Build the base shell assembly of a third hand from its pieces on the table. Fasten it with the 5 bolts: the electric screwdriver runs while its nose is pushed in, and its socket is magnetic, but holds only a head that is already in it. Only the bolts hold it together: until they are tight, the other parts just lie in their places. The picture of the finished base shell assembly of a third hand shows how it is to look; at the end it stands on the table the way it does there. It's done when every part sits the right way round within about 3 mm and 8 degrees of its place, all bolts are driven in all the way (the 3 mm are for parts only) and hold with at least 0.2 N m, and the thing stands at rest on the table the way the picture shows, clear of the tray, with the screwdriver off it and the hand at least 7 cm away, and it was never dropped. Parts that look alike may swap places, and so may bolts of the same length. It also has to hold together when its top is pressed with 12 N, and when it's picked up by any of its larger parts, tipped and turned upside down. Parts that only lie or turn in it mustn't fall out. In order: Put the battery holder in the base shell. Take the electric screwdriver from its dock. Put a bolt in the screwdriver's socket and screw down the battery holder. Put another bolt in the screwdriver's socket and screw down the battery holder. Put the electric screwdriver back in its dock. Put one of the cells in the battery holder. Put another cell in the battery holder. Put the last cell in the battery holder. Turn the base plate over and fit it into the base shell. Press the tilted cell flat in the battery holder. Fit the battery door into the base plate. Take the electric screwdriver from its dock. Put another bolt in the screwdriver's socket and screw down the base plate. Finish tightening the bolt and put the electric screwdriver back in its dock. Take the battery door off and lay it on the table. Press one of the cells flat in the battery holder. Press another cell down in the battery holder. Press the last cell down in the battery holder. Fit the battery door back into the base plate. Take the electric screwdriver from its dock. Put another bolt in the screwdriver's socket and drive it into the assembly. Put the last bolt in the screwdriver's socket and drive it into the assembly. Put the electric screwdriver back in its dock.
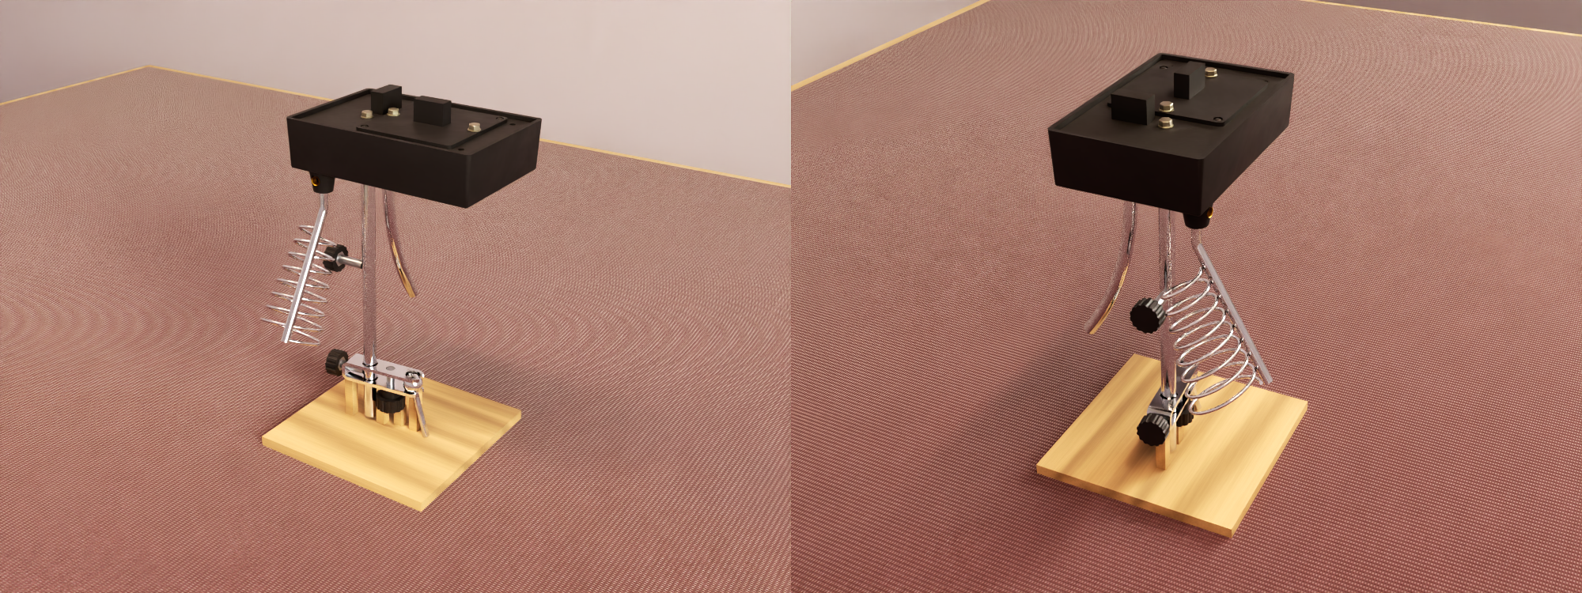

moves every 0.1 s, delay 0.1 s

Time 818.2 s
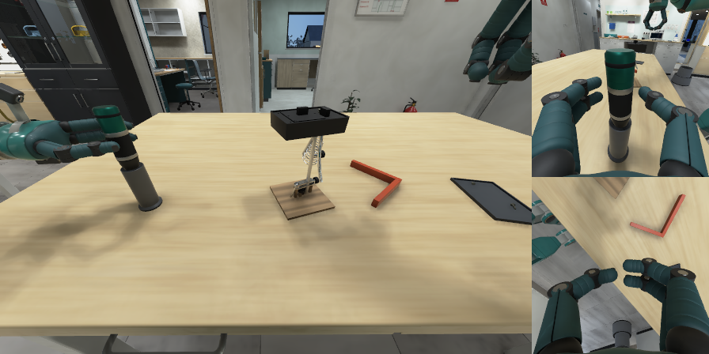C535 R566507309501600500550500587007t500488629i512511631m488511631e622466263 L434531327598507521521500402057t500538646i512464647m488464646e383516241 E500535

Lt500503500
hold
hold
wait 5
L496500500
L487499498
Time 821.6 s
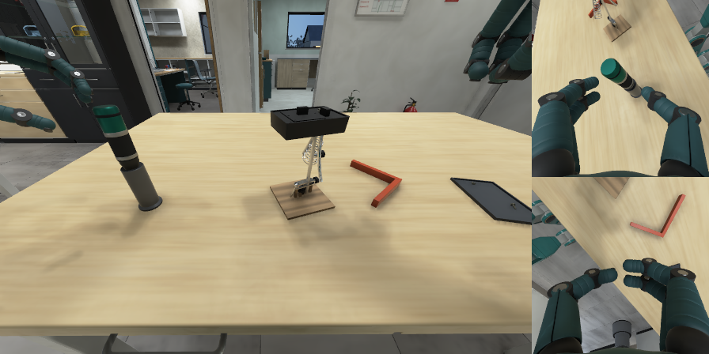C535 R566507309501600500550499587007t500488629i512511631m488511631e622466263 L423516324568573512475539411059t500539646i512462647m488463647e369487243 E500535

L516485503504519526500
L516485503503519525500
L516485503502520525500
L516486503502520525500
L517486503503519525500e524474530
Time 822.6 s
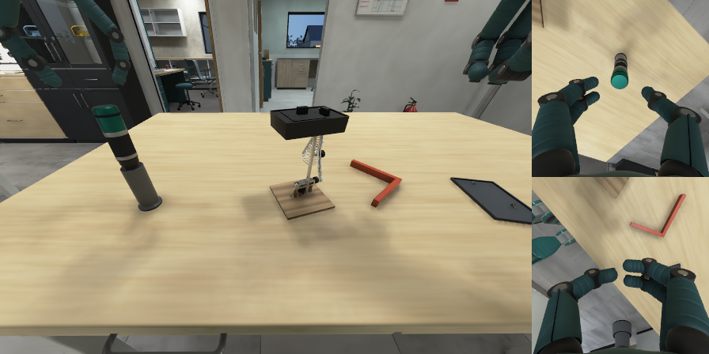C535 R566507309501600500550500587007t500488629i512511631m488511631e622466263 L435506327499600501414500450060t500539646i512462647m488462647e386465272 E500535

hold
hold
hold
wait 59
L500503501499500500500t500495500i500505500m500505500
L499511503497500500500t500495499i500504499m500504499
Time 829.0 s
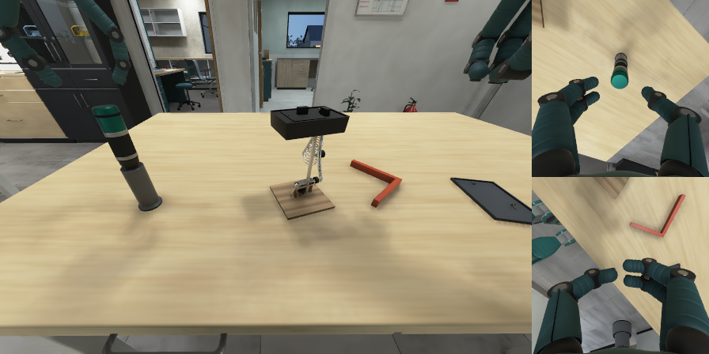C535 R566507309501600500550499587007t500488629i512511631m488511631e622466263 L435506327500600501414500449060t500539646i512462647m488462647e386465272 E500535

L499521505495500500500t500485497i500511498m500511498
L500527503t500476493i500519496m500518496
L500530500t500480495m500516497
L500530498500500499500t500509503i500495502m500495502e497511496
L500533497t500519505i500488503m500488503
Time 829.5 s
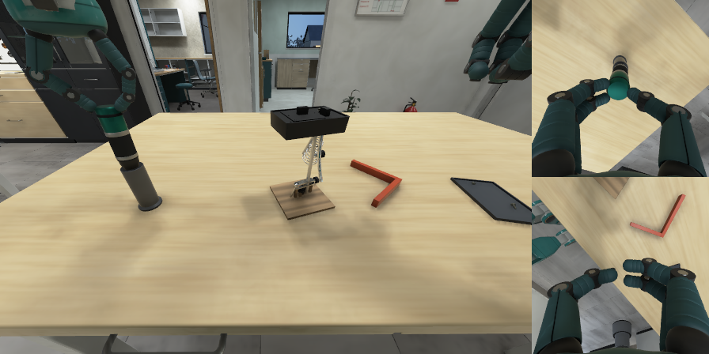C535 R566507309501600500550499587007t500488629i512511631m488511631e622466263 L435517328500600497414498449023t500518640i512477644m488478644e388471273 E500535

L499545497t500522506i500487503m500487503
L499534500500500500500t500509502i500494501m500494501
L500525499t500501500i500499500m500499500
L500522498t500497500
L500512499
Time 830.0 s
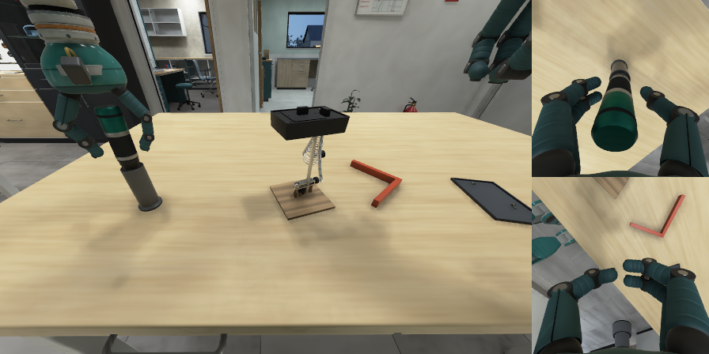C535 R566507309501600500550499587007t500488629i512511631m488511631e622466263 L435534327500600495414498450055t500537646i512465647m488466647e387478271 E500535

L500504500t500498500
Li500501500
hold
hold
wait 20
L500504500500500501500
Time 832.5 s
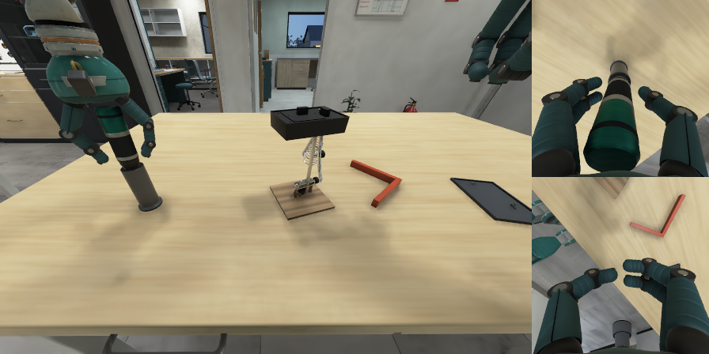C535 R566507309501600500550499587007t500488629i512511631m488511631e622466263 L434537326500600495414498449051t500534646i512467647m488467647e387479271 E500535

L500507501499500503500
L500506501
hold
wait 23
L500500499
L499500499
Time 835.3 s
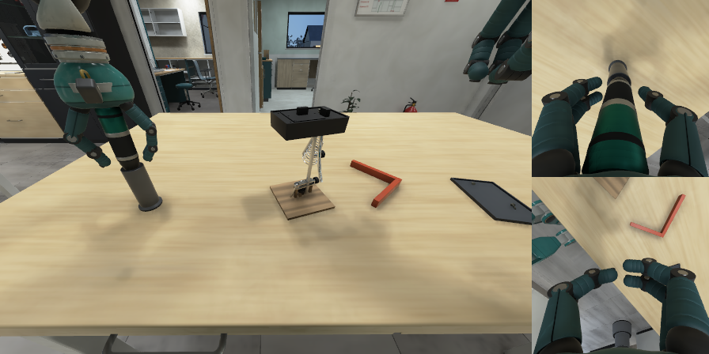C535 R566507309501600500550500587007t500488629i512511631m488511631e622466263 L434539327498600495414495449051t500534646i512467647m488467647e388480272 E500535

L499500499
hold
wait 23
L500501500
L500502500
L500503500
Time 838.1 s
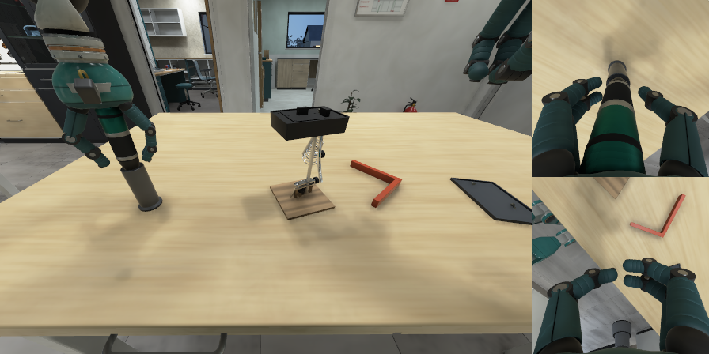C535 R566507309501600500550500587007t500488629i512511631m488511631e622466263 L434539326498600495414495449051t500534646i512467647m488467647e388480272 E500535

hold
L500502499
L500503499
hold
L499503500
hold
L500504499
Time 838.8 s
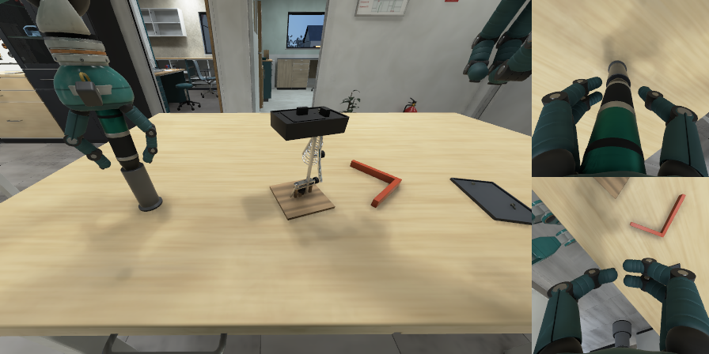C535 R566507309501600500550500587007t500488629i512511631m488511631e622466263 L434540326498600495414496449051t500534646i512467647m488467647e388481272 E500535

hold
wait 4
Le502512498
hold
hold
hold
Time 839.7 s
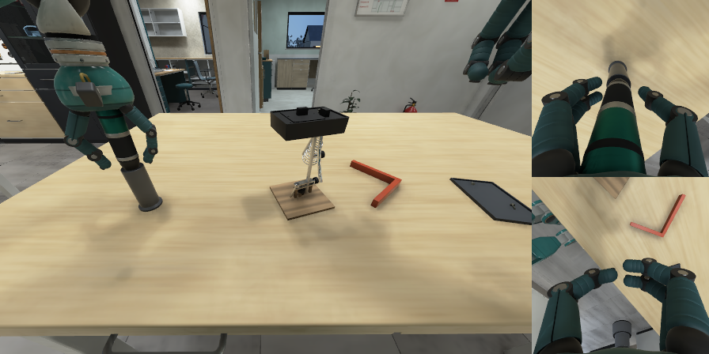C535 R566507309501600500550499587007t500488629i512511631m488511631e622466263 L434540326498600495414496449051t500534646i512467647m488467647e388483271 E500535

hold
hold
L499503500
hold
hold
hold
L500504499
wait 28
Lt500494500i500506500m500505500
hold
Lt500494500i500506500m500505500
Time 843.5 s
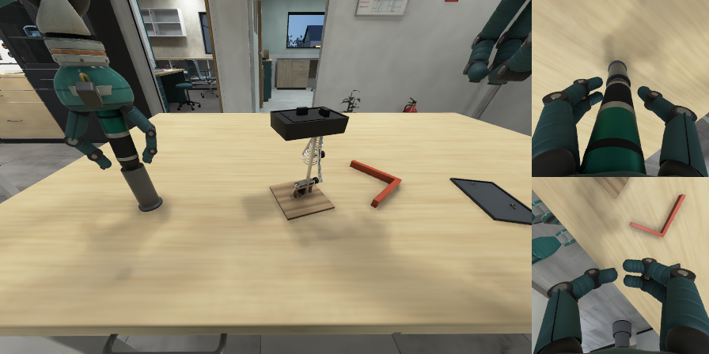C535 R566507309501600500550499587007t500488629i512511631m488511631e622466263 L434540326498600495414496449046t500532646i512469647m488468647e388483271 E500535

Lt500495500i500506500m500505500
Lm500505500
Lt500494498i500505499m500504499
L500505499t500488497i500509498m500508498
L500506499t500499500i500500499m500501500
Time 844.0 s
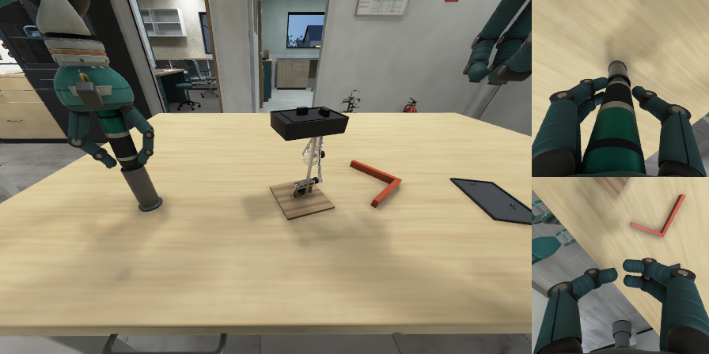C535 R566507309501600500550499587007t500488629i512511631m488511631e622466263 L434540326498600495414496449031t500524645i512476647m488475646e388483271 E500535

L499507499t500503501i500499500
Lt500504501
Lt500490497i500508498m500507498
L500508499t500479492i500517495m500515495
L500500501500500500500t500471487i500523492m500521492
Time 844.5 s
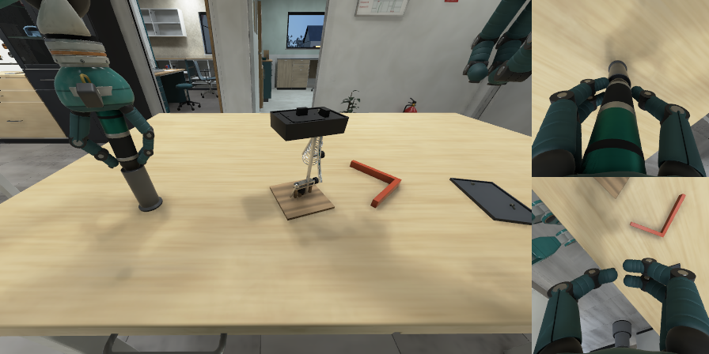C535 R566507309501600500550499587007t500488629i512511631m488511631e622466263 L434540327498600495414496449029t500523645i512477646m488477646e388484271 E500535

Lt500474488
Lt500474487i500522491m500519493
hold
hold
Lt500474488i500522492
Lt500475489i500521493m500517494
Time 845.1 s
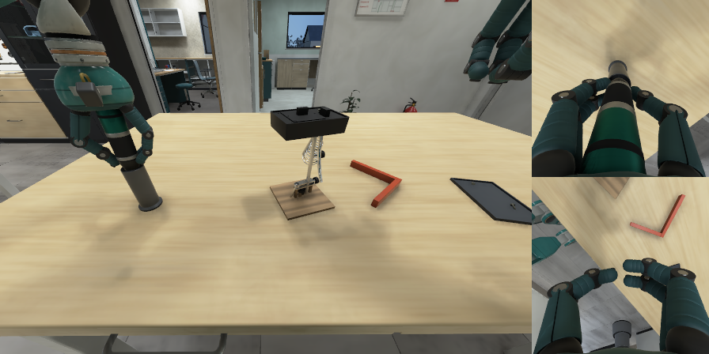C535 R566507309501600500550499587007t500488629i512511631m488511631e622466263 L434540327498600495414496449023t500520645i512479646m488480646e388484271 E500535

Lt500476489i500520493
Lt500477490m500516495
Lt500478490i500519493m500515495
L500500500t500479491i500518494m500514495
Lt500480491i500517494
Lm500513495
Lt500481492i500516494
hold
hold
hold
hold
Lm500512495
hold
hold
hold
Lm500513496
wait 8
Lt500482492
hold
hold
hold
hold
hold
hold
Lm500512496
hold
hold
hold
hold
hold
hold
L500501500
L499504500
L499506500
hold
L499507500
L499508500t500481492
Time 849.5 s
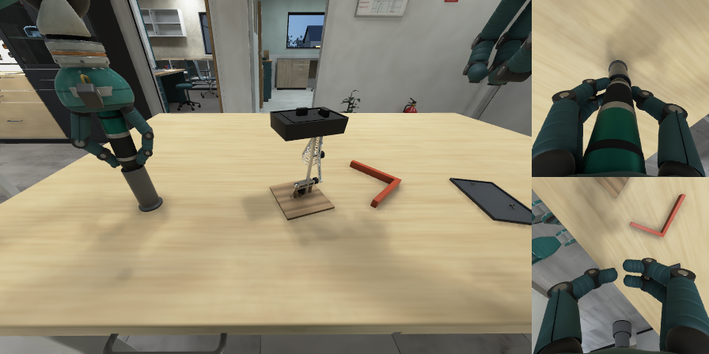C535 R566508309501600500550500587007t500488629i512511631m488511631e621467263 L434541327498600496414496449023t500520645i512479646m488480646e388484271 E500535

hold
Li500516494
L499507500
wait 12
Le504519497
hold
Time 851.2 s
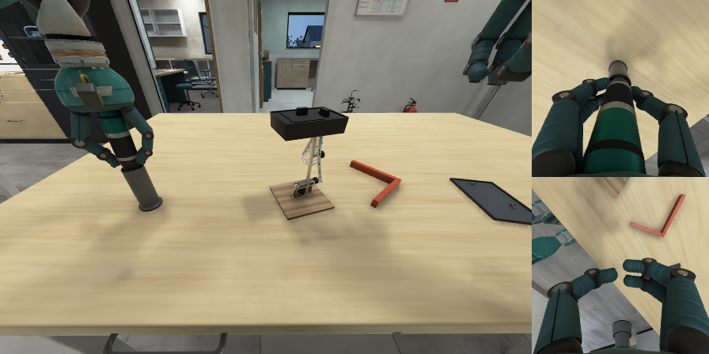C535 R566507309501600500550499587007t500488629i512511631m488511631e622466263 L434540327498600496414496449023t500520645i512479646m488481646e388484271 E500535

hold
Li500515495m500513495
hold
hold
hold
hold
L499508500
hold
hold
Li500516495
hold
hold
hold
hold
hold
hold
Lm500512496
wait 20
L499507500
L499502500
L499495500
L500489501
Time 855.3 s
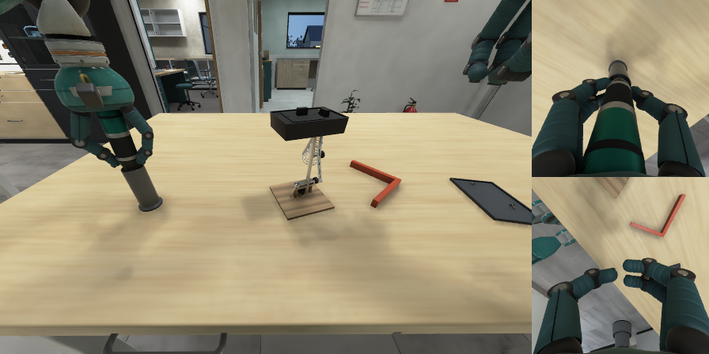C535 R566507309501600500550500587007t500488629i512511631m488511631e622466263 L434540327498600495414496449023t500520645i512479646m488480646e389488271 E500535

L501485501i500516494
Lt500482492
L501497499
Lt500479490i500518493m500515494
L500500500t500474488i500522492m500518493
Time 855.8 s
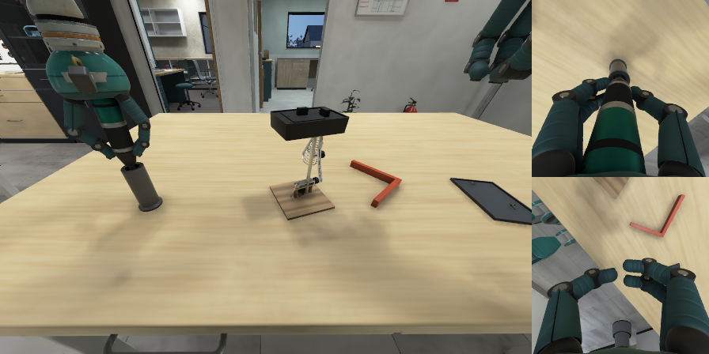C535 R566507309501600500550499587007t500488629i512511631m488511631e622466263 L434536327498600495414496449024t500520645i512479647m488480646e389486271 E500535

Lt500474487i500522491m500519492
hold
Lt500474487
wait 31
Li500523491
hold
hold
hold
hold
Lm500518493
hold
hold
hold
hold
hold
hold
hold
hold
L500498500
L500490501
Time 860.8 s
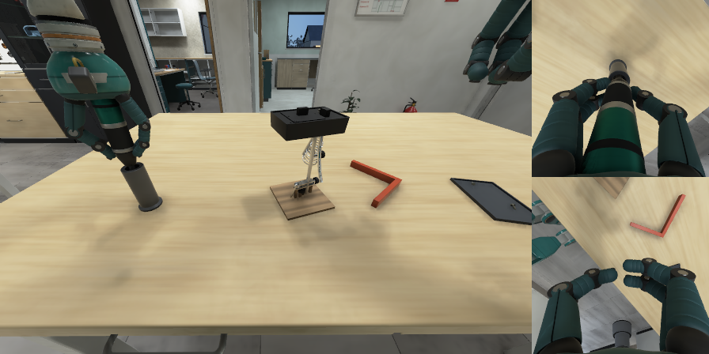C535 R566507309501600500550500587007t500488629i512511631m488511631e622466263 L434536327498600495414496449023t500520645i512479646m488481646e389486271 E500535

L500479502
L500470502e498479504
L500466501e497472504
L501465501e498470504
L503466501e500468504
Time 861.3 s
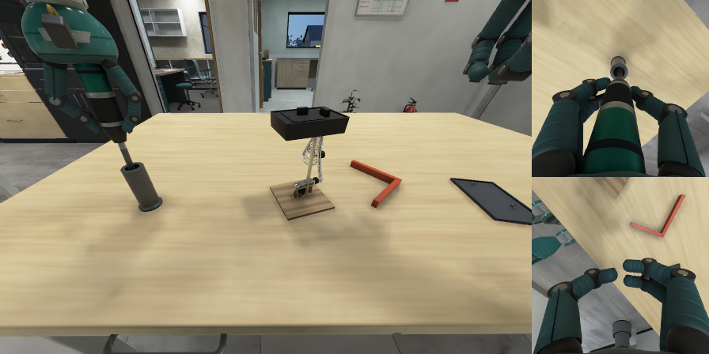C535 R566507309501600500550499587007t500488629i512511631m488511631e622466263 L434523327498600495414496449023t500520645i512479646m488481646e389478273 E500535

L514472498e504472506
L528479495501500499500
L541489491502500499500
L548494490503500499500
L547505490
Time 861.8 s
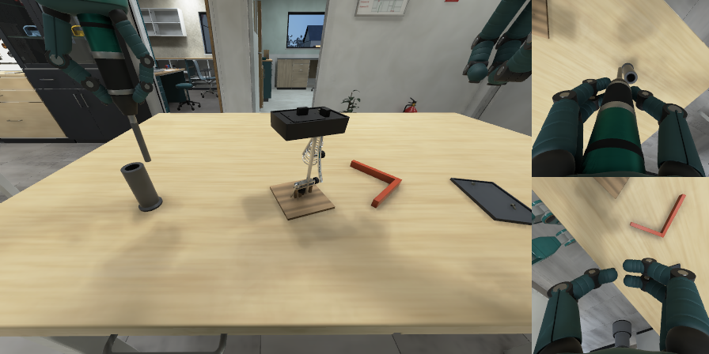C535 R566507309501600500550500587007t500488629i512511631m488511631e622466263 L448512325499600498414498449023t500520645i512479646m488481646e393468277 E500535

L541516490502500499500
L526531494e511515505
L510542498
L501546500
L500542500
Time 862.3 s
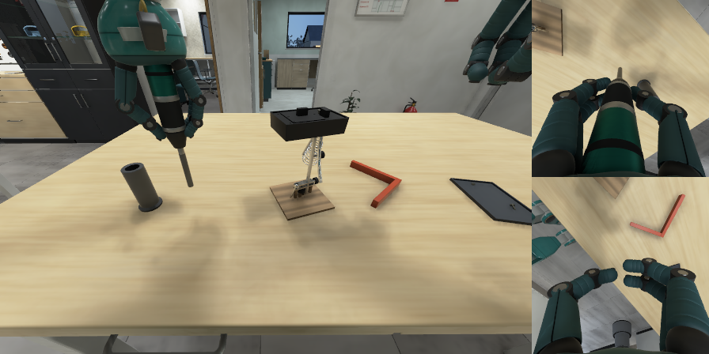C535 R566508309501600500550499587007t500488629i512511631m488511631e622466263 L463527322500600500414500449023t500520645i512479646m488481646e401475282 E500535

L500532500
L500522500
L501511500
hold
hold
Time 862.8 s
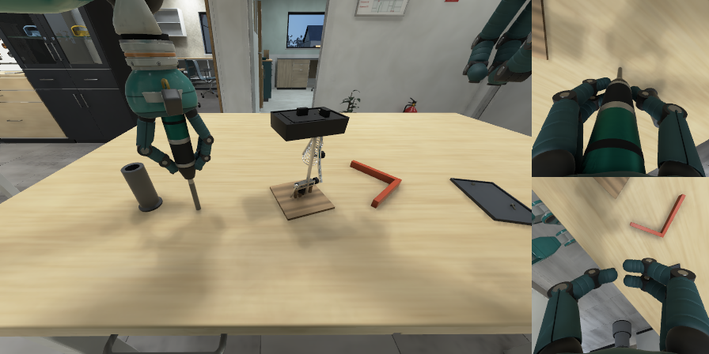C535 R566507309501600500550499587007t500488629i512511631m488511631e622466263 L463541322500600500414500449023t500520645i512479646m488481646e401483280 E500535

hold
hold
hold
hold
hold
Li500523490
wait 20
L500500500
hold
L500500500
L500500500
L500501500
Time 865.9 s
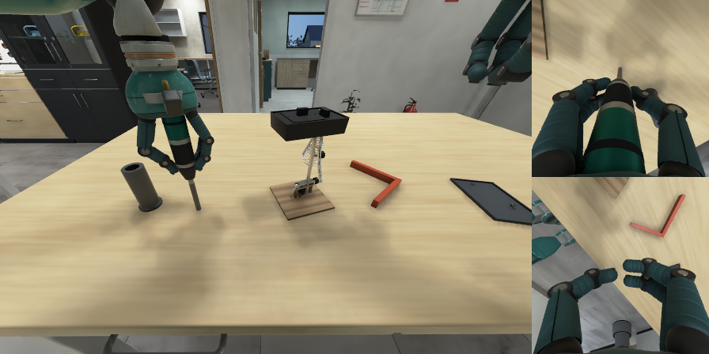C535 R566508309501600500550500587007t500488629i512511631m488511631e622466263 L463541322500600500414500449023t500520645i512479646m488481646e401483280 E500535

hold
hold
L500500500
hold
hold
hold
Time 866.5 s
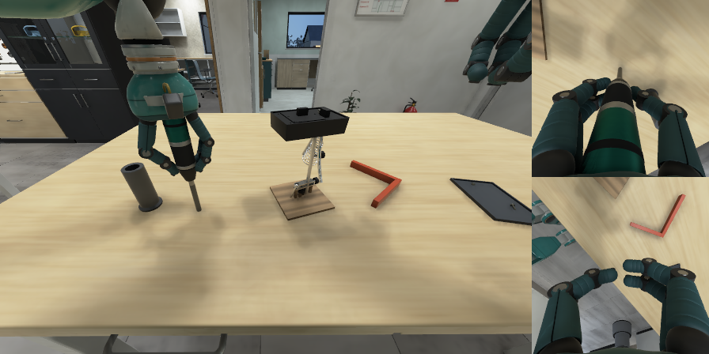C535 R566508309501600500550500587007t500488629i512511631m488511631e622467263 L463542322500600500414500449023t500520645i512479646m488481646e401484280 E500535

hold
hold
Le501508499
Lt500474488
L500501500
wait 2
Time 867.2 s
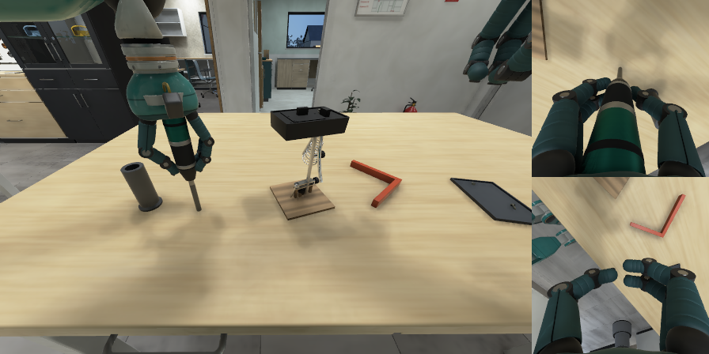C535 R566507309501600500550500587007t500488629i512511631m488511631e622466263 L463542322500600500414500449023t500520645i512479646m488481646e402486280 E500535

hold
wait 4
Le501505499
hold
hold
hold
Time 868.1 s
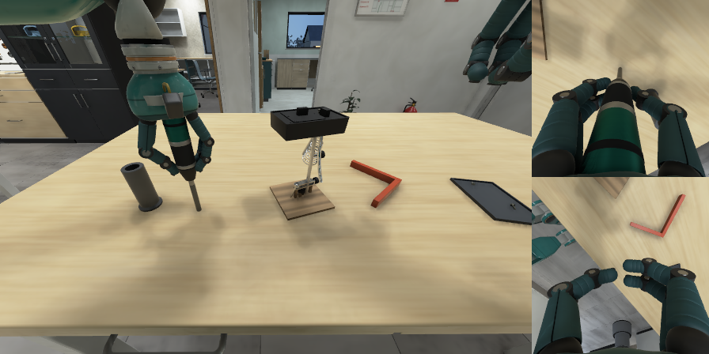C535 R566507309501600500550500587007t500488629i512511631m488511631e622466263 L463542322500600500414500449023t500519645i512479646m488481646e402487280 E500535

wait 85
L500497500
L500488500
R500500500 L501475501
L502462501
L501455500
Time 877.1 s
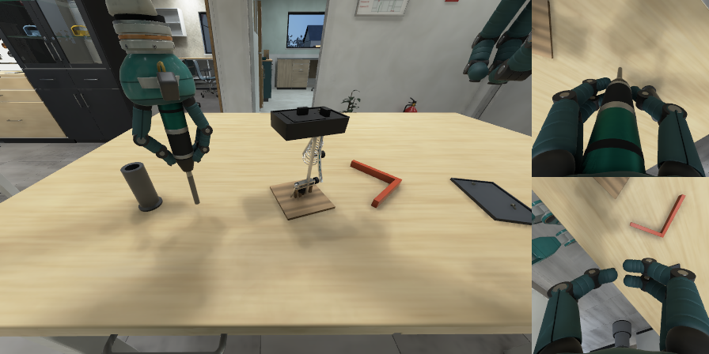C535 R566507309501600500550499587007t500488629i512511631m488511631e622466263 L464535322500600500414500449023t500519645i512479646m488481646e402485280 E500535

L500451499e500471505
L500451499e499463505
L500451500e499457504
L499452501e500457502
L499451501e502457499
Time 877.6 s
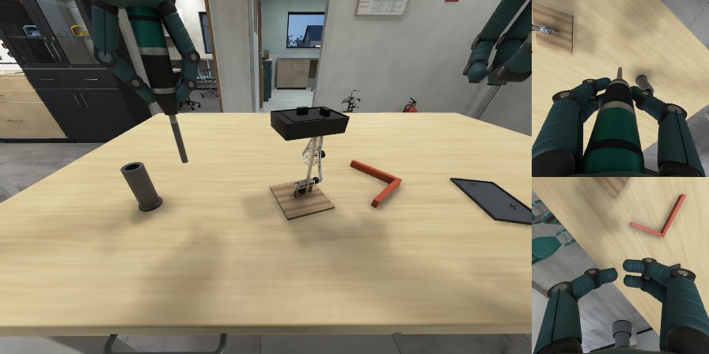C535 R566507309501600500550500587007t500488629i512511631m488511631e622466263 L464511322500600500414500449023t500519645i512479646m488481646e402467283 E500535

L500452500e504456498
L501453501t500475488e506461497
L501458501e507467497
L501464501e506472496
L500477500
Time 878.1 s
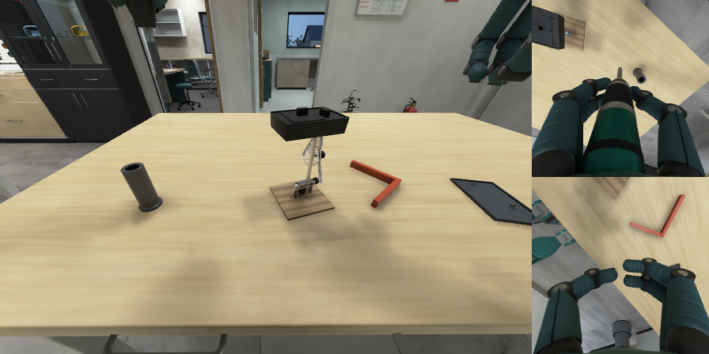C535 R566507309501600500550499587007t500488629i512511631m488511631e622466263 L464484322500600500414500449023t500519645i512479646m488481646e404446281 E500535

L500488500
hold
hold
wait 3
B501497500
B503492500
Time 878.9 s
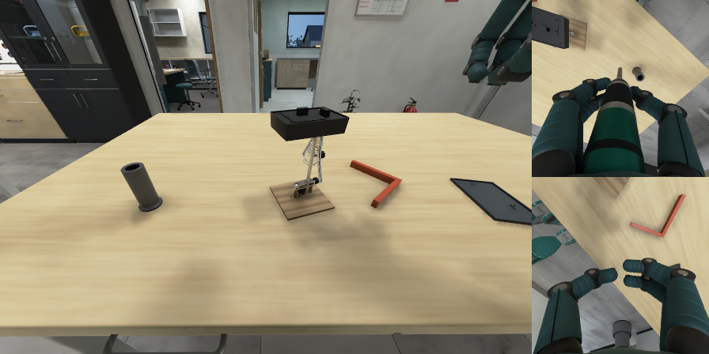C535 R566507309501600500550499587007t500488629i512511631m488511631e622466263 L464480322500600500414500449023t500519645i512479646m488481646e405442281 E500535

B506486500
B508480500
B510474499
B511470499
B512467500
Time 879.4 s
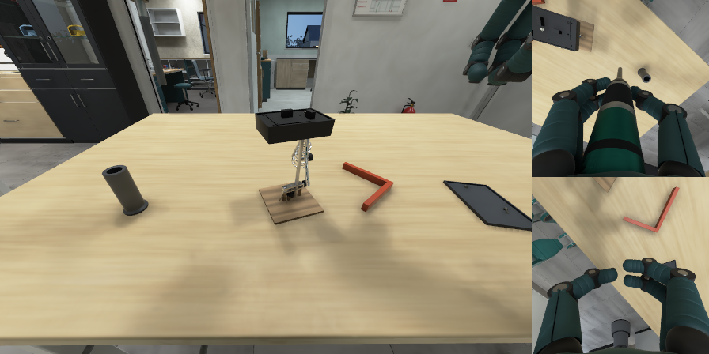C535 R566507309501600500550499587007t500488629i512511631m488511631e624466264 L464480322500600500414500449023t500519645i512479646m488481646e407442282 E500535

B513466500
B513466499
B513467499
B512470500
B510474500
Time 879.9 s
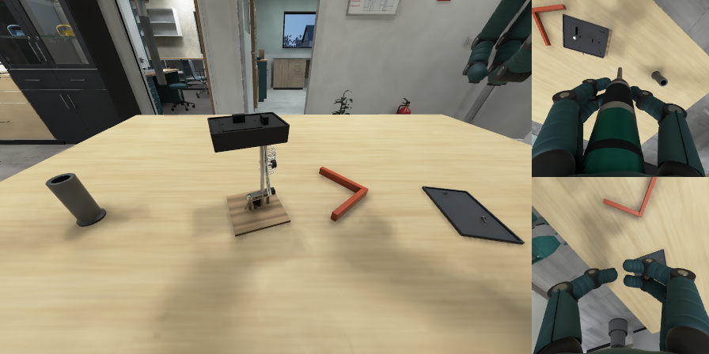C535 R566508309501600500550500587007t500488629i512511631m488511631e622466263 L464480322500600500414500449023t500519645i512479646m488481646e405442281 E500535

B508478499
B506484499
B504490500
hold
hold
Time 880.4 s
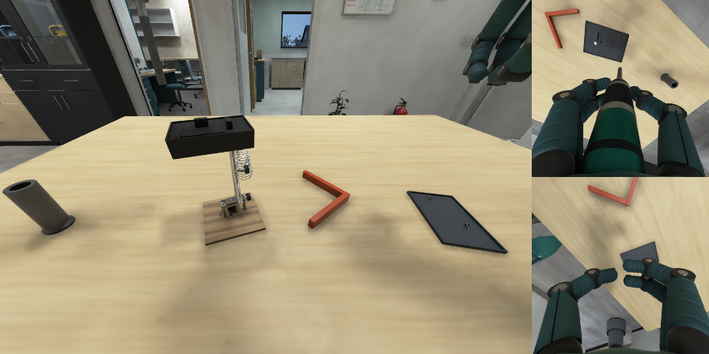C535 R566508309500600500550500587007t500488629i512511631m488511631e621466263 L464480322500600500414500449023t500519645i512479646m488481646e404442281 E500535

hold
hold
hold
hold
hold
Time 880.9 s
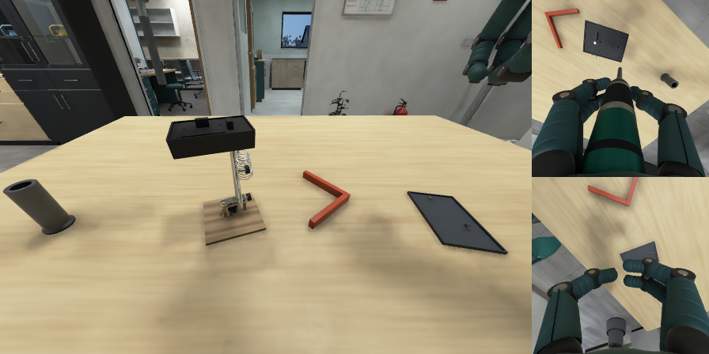C535 R566508309501600500550500587007t500488629i512511631m488511631e622467263 L464480322500600500414500449023t500519645i512479646m488481646e405442281 E500535

hold
hold
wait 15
R498502499501500501500 L502498500
R490508498503499505500 L509496499e506492500
R481516497505499510500 L518496498e511488502
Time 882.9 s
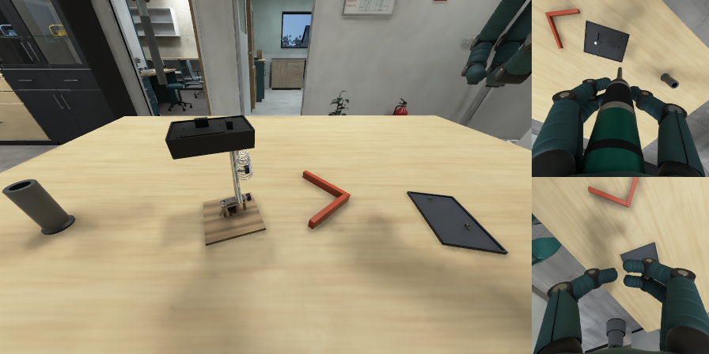C535 R565508309499600501550499587007t500488629i512511631m488511631e622467263 L465480322500600500414500449023t500519645i512479646m488481646e405442281 E500535

R473526495507499515500 L528501497
R467533494508498517500 L535508497499500499500
R464533495509498519500 L538508497
R463534494509498519500 L533510497e523501508
R463533494510498519500 L521515498
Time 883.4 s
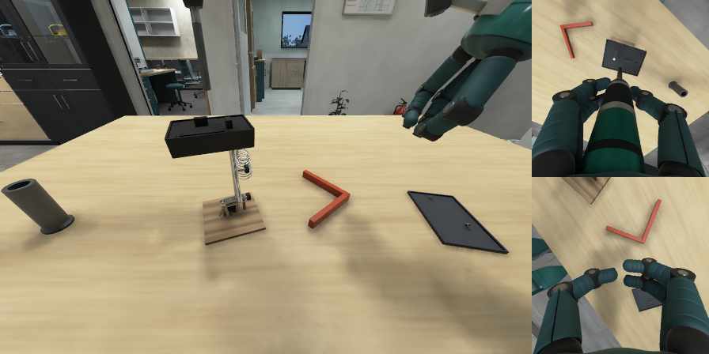C535 R549522307474596513547501588007t500488629i512511631m488511631e625478257 L479481321501600499414500449023t500519645i512479646m488481646e416439285 E500535

R463532495510498519500 L508514498500501499500
R463533495510498520500 L501509499
R463533495510498520500
R464533495510499519500
R464534495510499519500
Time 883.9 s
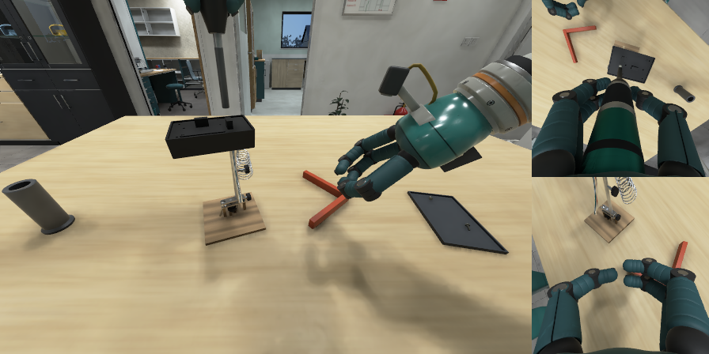C535 R526541305439574528543501590007t500488629i512511631m488511631e625498248 L485487320501600499413501450023t500519645i512479646m488481646e419442287 E500535

R463535495509498519500
R463534497509498517500 L500499500
R464529501507499513500
R466524506505500509500
R467519510
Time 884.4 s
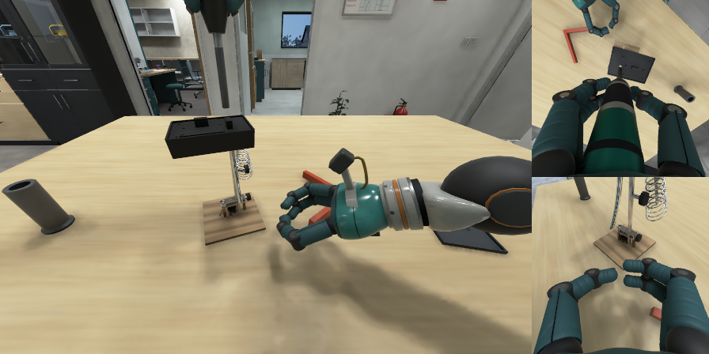C535 R508556304420549535540500592007t500488629i512511631m488511631e614521239 L485487320501600499413501450023t500519645i512479646m488481646e419442287 E500535

R469516511
R475514509
R484512507
R493506504
hold
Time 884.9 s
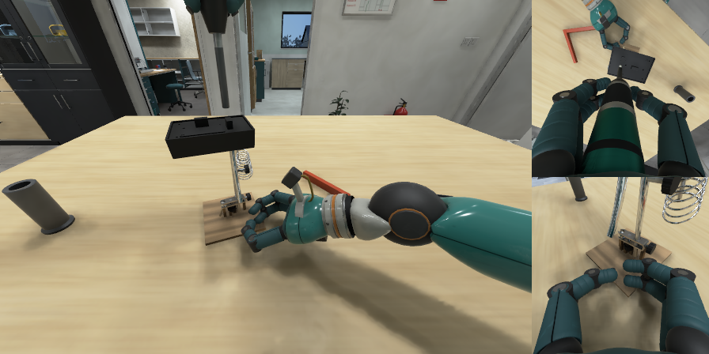C535 R493565309419546536540500592007t500488629i512511631m488511631e600529243 L485487320501600499413501450023t500519645i512479646m488481646e419442287 E500535

hold
Li500524489
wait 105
R500501500
R500504500
R500506500
R500506500
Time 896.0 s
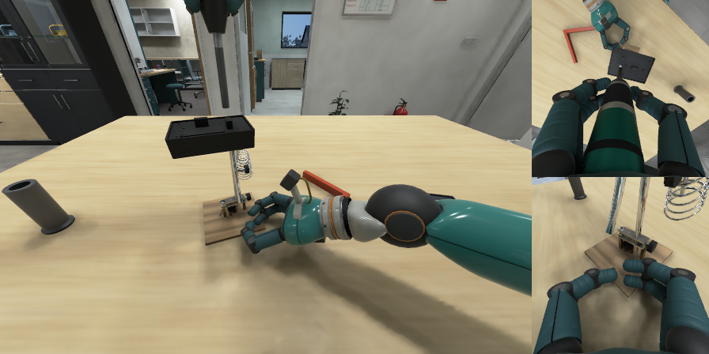C535 R493566309419546536540500591007t500488629i512511631m488511631e600530244 L485487320501600499413501450020t500518644i512481646m488482646e419442287 E500535

R500508499 Lt500475487i500521492m500518492
R500510499 Lt500475488m500518493
R501511498 Lt500476488m500517493
Li500520492
Lt500477489i500520493
Rm500502503 Lm500517494
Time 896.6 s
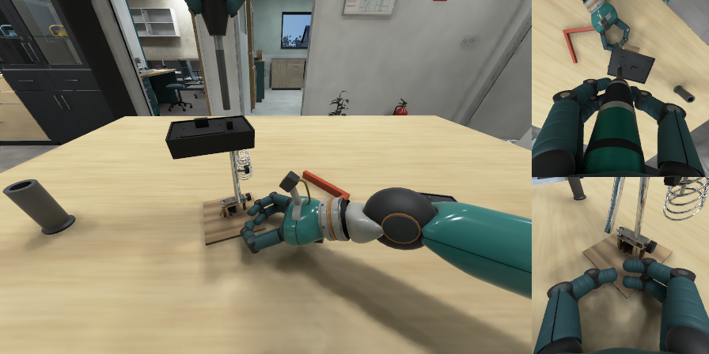C535 R492567310418545537540498591006t500488629i512511631m488510629e599530244 L485488320501600499413501450019t500518644i512481646m488482646e419442287 E500535

Rm500502504
R501511497m500503504e498503497 Lm500516494
R501512497
Rm500503505 Lt500478490i500519493
Rm500504505
hold
Rm500504506 Lm500515494
Rm500505506 Lt500479490
hold
Li500518493
Rm500506506
hold
